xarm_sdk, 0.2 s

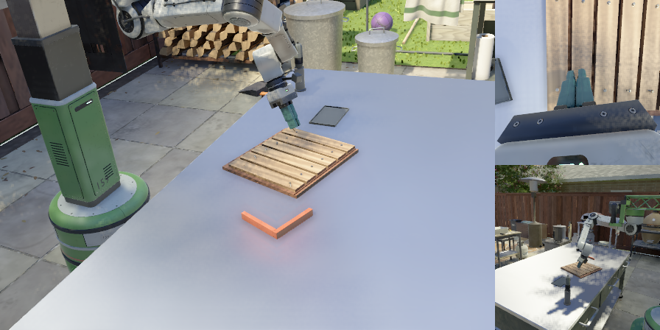R 730 155 833, 44 -17 -88, -9 -98 15, 6. Base. Camera 1343 -1214 1559, -44 75 -50, 89 45 -10
arm.set_servo_cartesian([730.2, 155.3, 832.9, 170.5, -26.6, -1.0])
arm.set_gripper_position(56)
base.move(0.0, 0.0, 0.0)

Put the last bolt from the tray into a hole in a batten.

arm.set_servo_cartesian([712.9, 106.1, 831.4, 172.9, -15.4, -6.4])
arm.set_gripper_position(54)
base.move(0.0, -0.2, 0.0)
